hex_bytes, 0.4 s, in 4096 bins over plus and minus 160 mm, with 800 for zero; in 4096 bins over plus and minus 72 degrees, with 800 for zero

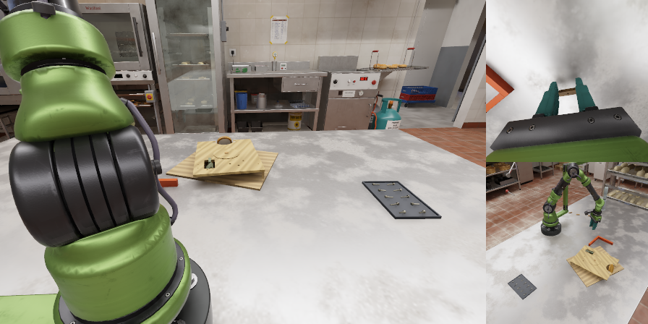R -364 283 418, 7 99 -12, -42 -8 -90, 34. Camera 314, -1 43 90, 100 1 0

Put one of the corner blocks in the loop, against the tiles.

7DC8037BF6FF9E6950AC6
